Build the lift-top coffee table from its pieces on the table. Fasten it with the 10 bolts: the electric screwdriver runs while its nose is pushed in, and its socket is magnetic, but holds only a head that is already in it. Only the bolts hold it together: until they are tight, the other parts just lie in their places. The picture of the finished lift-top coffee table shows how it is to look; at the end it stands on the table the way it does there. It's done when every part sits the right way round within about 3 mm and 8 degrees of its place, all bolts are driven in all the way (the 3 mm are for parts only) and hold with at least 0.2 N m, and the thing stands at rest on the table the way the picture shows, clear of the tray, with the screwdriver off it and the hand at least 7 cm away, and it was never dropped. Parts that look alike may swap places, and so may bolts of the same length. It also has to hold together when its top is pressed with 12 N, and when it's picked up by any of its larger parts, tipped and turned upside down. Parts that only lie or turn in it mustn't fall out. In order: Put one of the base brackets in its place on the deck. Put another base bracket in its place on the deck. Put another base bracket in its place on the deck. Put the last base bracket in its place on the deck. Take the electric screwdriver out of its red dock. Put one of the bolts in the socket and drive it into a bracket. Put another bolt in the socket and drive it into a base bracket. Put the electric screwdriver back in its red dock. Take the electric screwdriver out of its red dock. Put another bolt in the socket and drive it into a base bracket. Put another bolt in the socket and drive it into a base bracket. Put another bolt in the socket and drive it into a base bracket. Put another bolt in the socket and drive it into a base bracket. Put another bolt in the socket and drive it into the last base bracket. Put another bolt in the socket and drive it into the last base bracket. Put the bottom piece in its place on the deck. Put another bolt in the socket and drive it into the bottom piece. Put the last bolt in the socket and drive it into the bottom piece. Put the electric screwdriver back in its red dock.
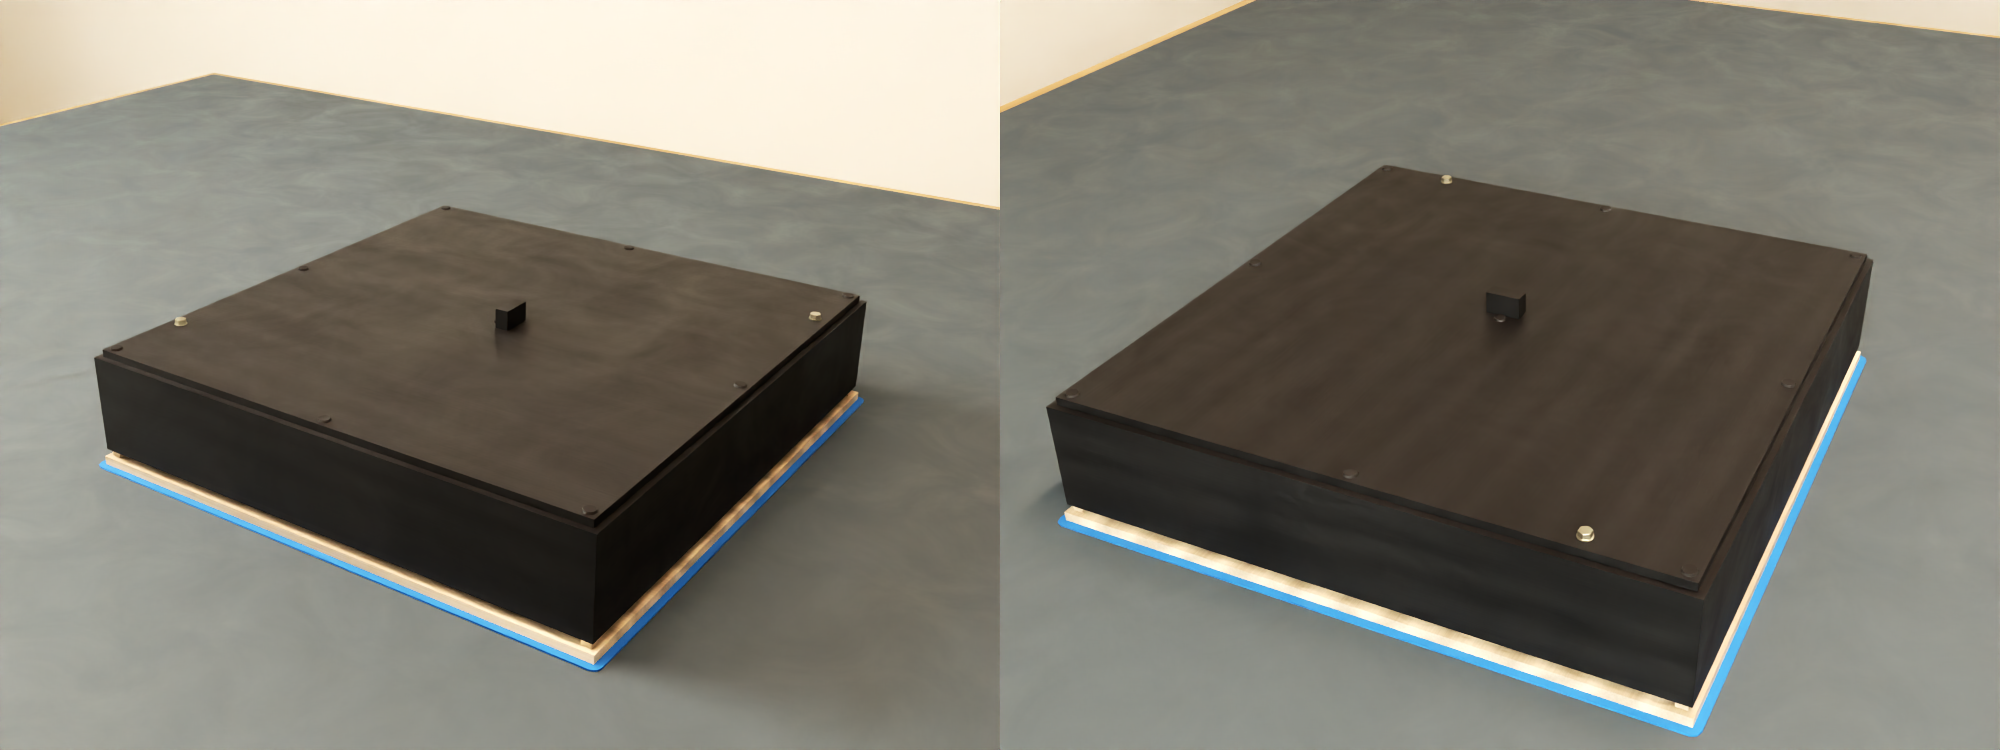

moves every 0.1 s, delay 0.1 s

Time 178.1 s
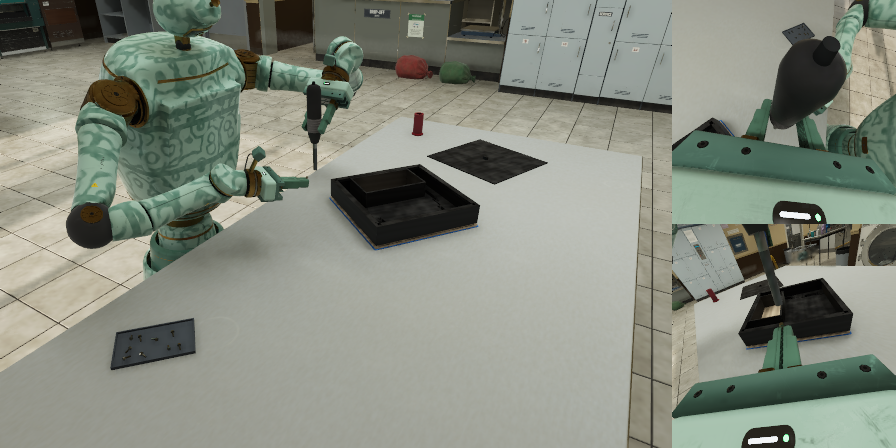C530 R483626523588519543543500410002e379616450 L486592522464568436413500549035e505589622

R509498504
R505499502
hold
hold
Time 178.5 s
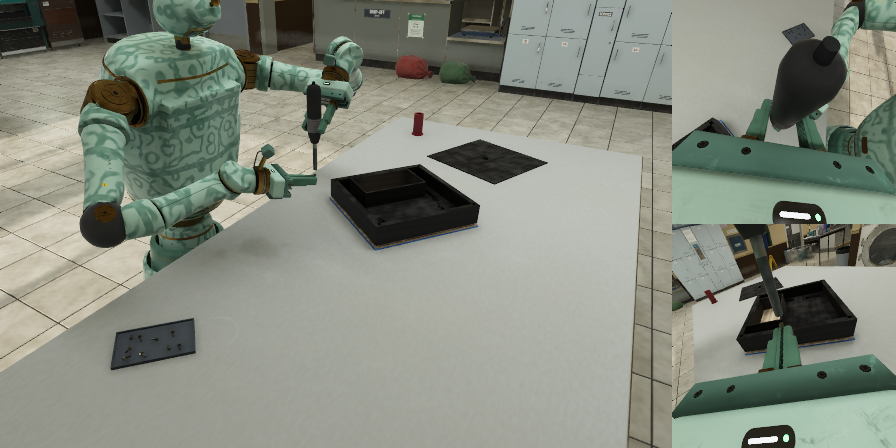C530 R487626525588520542543500410002e385617452 L486592522464568436413500549035e505589622

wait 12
L498502500
L498506500
L499506500
L500504501
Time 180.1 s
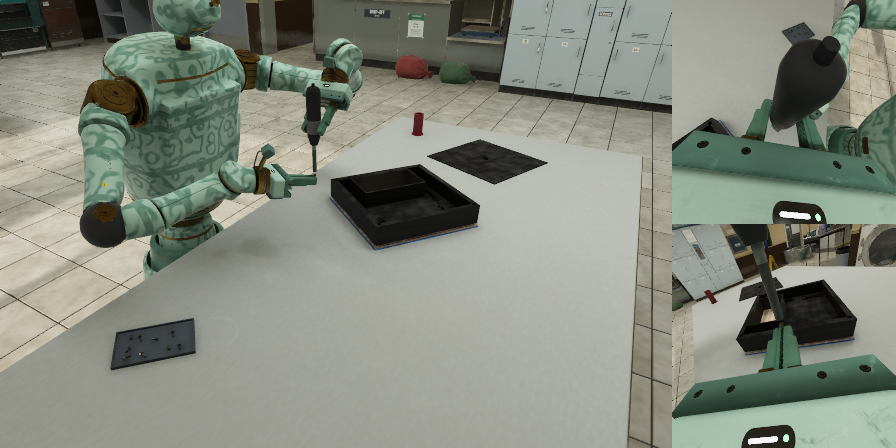C530 R487626525588520542543500410002e385616452 L485594522464568436413500549035e505590622

L499502501
L499500500
L500500501
R500498500500500499500
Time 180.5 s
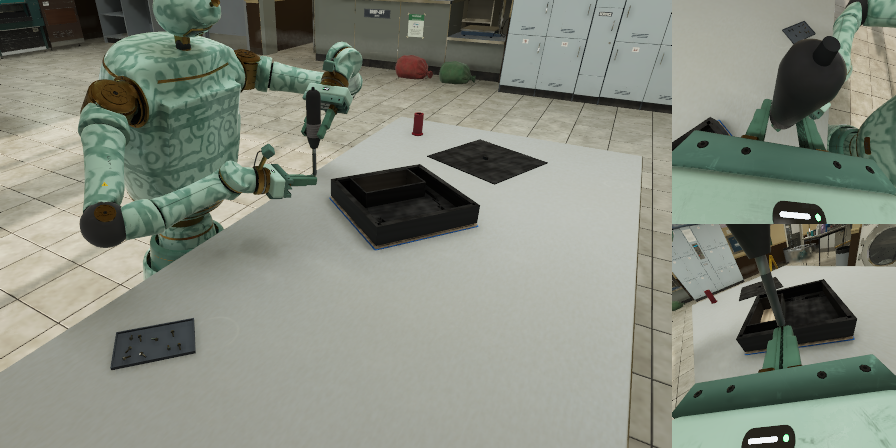C530 R487626525588520542543500410002e385616452 L486595522464568436413500549035e505591622

R500498501
L498500501
hold
R499498500 L500500499
